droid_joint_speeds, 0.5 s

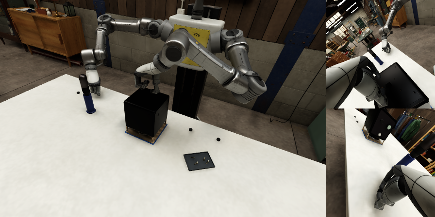R joints 5 88 -25 123 86 -37 -14, 487 -426 3, 0 0 -100, 71 71 0, 2, tips 18 38 122, 18 65 123, 7 47 76, -10 44 68. L joints 70 35 -39 102 92 -83 -14, 607 -11 229, -1 -1 -100, 0 100 -1, 16, tips 16 -28 122, 17 -74 123, 7 -47 80, -11 -44 71. Torso joints 613. Base. Camera 1117 276 599, -73 -30 -62, -43 90 7

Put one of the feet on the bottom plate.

[0.00, 0.03, 0.02, 0.01, 0.03, 0.00, 0.00, 1.00, -0.002, 0.001, -0.001, 0.000, 0.000, 0.000, 0.000, 0.000, -0.008, 0.000, 0.001, -0.008, 0.00, 0.00, 0.00, 0.00, 0.00, 0.00, 0.00, 0.84, 0.000, 0.000, 0.000, 0.000, 0.000, 0.000, 0.000, 0.000, 0.000, 0.000, 0.000, 0.000, 0.000, 0.000, 0.000, 0.000]
